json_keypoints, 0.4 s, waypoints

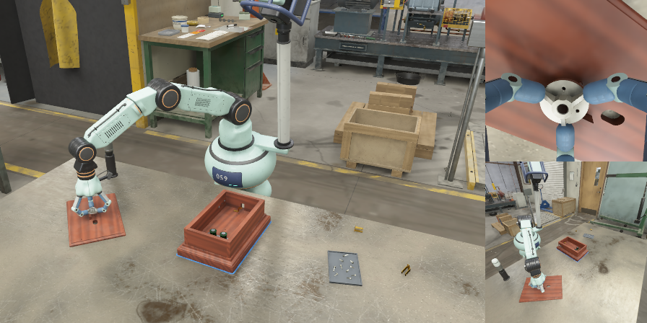R 568 -287 18, -1 -1 -100, 70 72 -1, 39, tips 0 -30 133, 25 11 131, -23 12 128. Base. Camera 1579 724 907, -82 -34 -45, -39 92 2
{"arm": {"points": [568.3, -286.1, 138.0, 547.0, -308.2, 18.3, 588.3, -265.9, 17.7], "thumb": [0.0, -29.7, 132.9], "index": [24.5, 11.2, 130.6], "middle": [-22.9, 12.3, 128.1]}, "base": [0.0, 0.0, 0.000]}

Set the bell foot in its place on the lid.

{"arm": {"points": [568.5, -286.9, 129.9, 552.4, -302.1, 10.0, 582.6, -271.9, 9.8], "thumb": [0.0, -17.6, 125.8], "index": [9.0, 5.3, 122.2], "middle": [-9.9, 5.5, 123.3]}}
